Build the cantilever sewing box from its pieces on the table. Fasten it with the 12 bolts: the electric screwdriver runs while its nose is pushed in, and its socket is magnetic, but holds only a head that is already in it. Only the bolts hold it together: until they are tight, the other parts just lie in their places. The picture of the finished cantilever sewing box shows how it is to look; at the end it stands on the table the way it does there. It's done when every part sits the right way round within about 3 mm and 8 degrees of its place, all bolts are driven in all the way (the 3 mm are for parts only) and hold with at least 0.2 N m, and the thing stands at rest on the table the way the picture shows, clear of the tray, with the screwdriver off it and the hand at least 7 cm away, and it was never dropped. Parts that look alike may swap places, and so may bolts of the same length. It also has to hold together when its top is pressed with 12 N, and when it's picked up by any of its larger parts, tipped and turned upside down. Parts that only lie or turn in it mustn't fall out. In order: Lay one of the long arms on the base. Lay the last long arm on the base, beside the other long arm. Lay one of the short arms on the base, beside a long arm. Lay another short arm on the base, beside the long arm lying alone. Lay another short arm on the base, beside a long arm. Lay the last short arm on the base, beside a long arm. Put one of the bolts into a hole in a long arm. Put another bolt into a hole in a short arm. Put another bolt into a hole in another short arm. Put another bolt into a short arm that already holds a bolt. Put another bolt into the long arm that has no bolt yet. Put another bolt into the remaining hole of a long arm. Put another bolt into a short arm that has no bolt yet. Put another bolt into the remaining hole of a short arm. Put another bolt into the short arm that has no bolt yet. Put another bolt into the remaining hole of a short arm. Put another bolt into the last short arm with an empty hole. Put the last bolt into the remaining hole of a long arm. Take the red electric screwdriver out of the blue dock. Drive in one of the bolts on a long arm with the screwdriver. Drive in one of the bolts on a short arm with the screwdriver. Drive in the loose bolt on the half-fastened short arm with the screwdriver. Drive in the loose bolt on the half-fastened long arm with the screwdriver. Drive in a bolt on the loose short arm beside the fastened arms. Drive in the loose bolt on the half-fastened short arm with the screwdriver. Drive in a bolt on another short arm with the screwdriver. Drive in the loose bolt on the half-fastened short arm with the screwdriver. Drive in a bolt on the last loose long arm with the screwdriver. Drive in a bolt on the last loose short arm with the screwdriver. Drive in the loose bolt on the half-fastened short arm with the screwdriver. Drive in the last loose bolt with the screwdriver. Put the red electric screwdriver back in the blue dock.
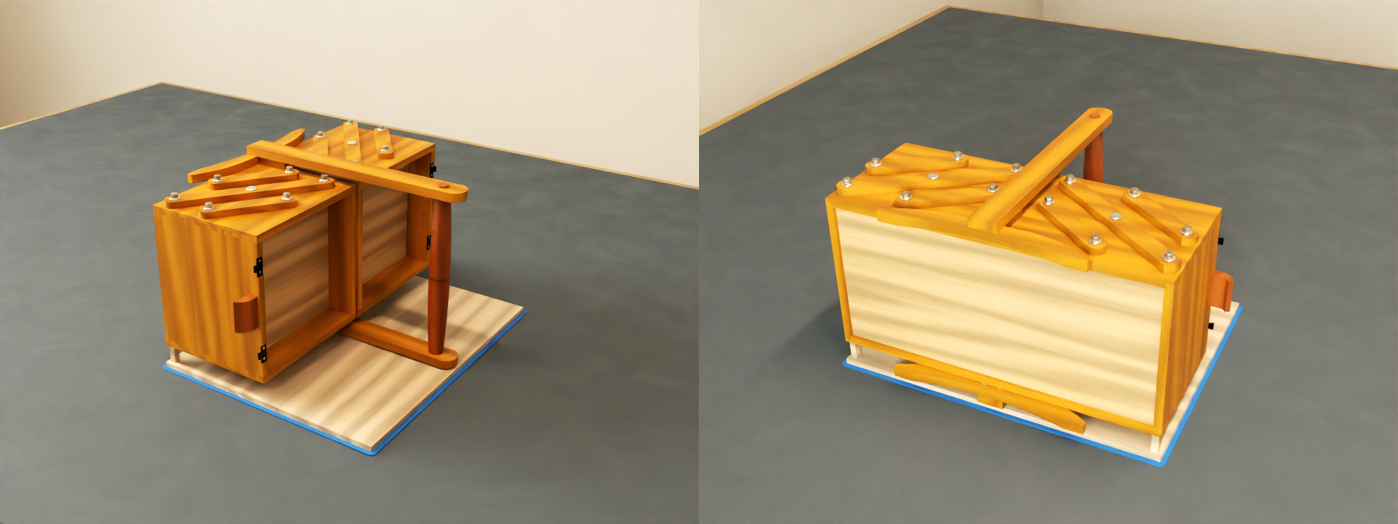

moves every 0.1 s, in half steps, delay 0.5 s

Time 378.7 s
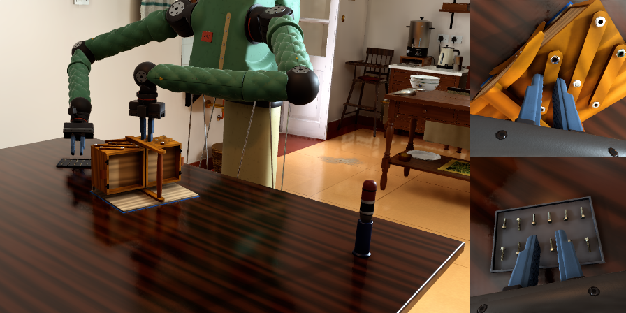C516 R354652762512567427401500484020e325572920 L429621705501600500596499474013e552562676

L502502502500500500500
hold
hold
hold
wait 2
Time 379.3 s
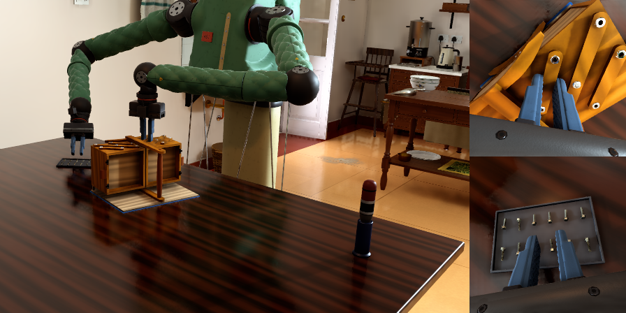C516 R354652762512567427401500484020e325572920 L429621705501600500596499474013e551562676

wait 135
L502500502500500500515
L502500502500500500507
hold
hold
R504498500500500500492 L504498500
R504506500 L508480497
R502516500 L515458492
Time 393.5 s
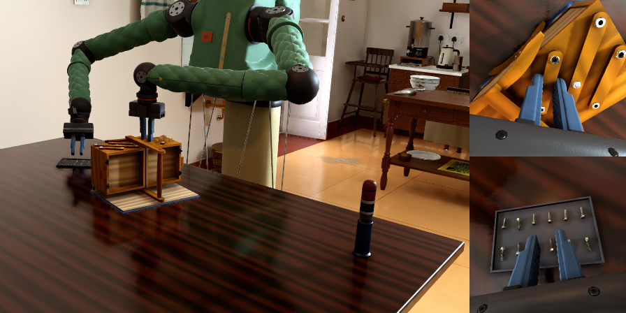C516 R354652762512567427401500484020e325572920 L429621705501600500597499474021e551562676

R500520500 L533440476
R500520500 L554434461
R502516500 L569438451
R504510500 L576446446500502500505e575462503
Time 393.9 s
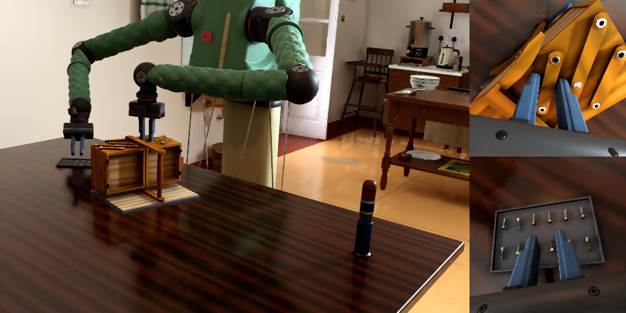C516 R354652762512567427401501484020e325572920 L429621705501600500596499474020e551562676

L581452440
R502502502500500500488 L581456440500502500507
L583462440
L585466439500502500504e579470521
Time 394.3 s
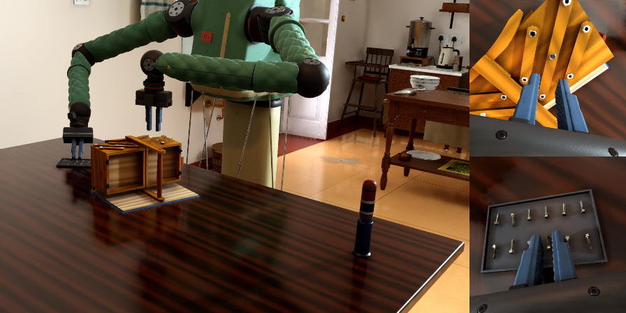C516 R354657762512567427401501484012e326574919 L437609699501600500596499474020e559556675

L589470437
L587472437500502500505
L585474439
L586472441500502498504
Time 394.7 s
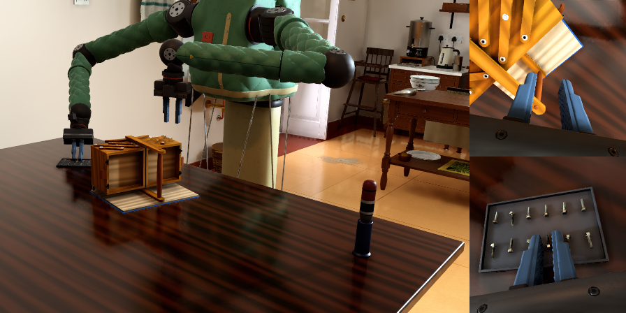C516 R354657762512566426401500484010e326575919 L454599686500600500596500472027e577548677

L586474441500502498500e560474527
L584474442500502500505
L584474442500502500500
L585476439500502500505
